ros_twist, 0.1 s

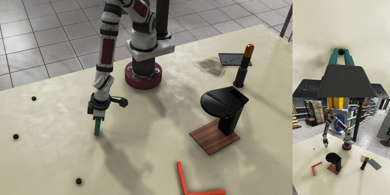R 224 -296 16, -7 -16 -98, -92 39 0, 18. Camera 937 -445 871, -65 32 -69, 42 91 2

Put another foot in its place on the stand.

twist: {linear: {x: 0.067, y: 0.046, z: 0.076}, angular: {x: 0.00, y: 0.00, z: 0.00}}
gripper: {position: 0.014}
